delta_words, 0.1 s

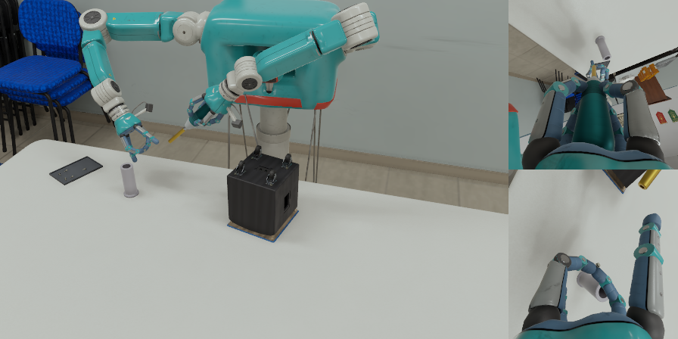R -348 801 1331, 52 76 -40, -61 1 -79, 0, tips 0 -5 111, 84 0 118, 0 6 111, -75 0 122. L -166 654 1271, -68 70 22, -5 26 -97, 26, tips 0 20 122, 20 0 122, 0 -20 122, -21 0 122. Base. Camera 1693, -1 55 84, 100 1 0

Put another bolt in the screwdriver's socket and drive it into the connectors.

R right 21 down 6 near 10 tipnear 2 tipright 3 open 1t500507495i500500500m500488490r500500500 L left 29 down 25 away 11 tipleft 2 close 15t500470479i459504464m501539468r541504464 B500500500
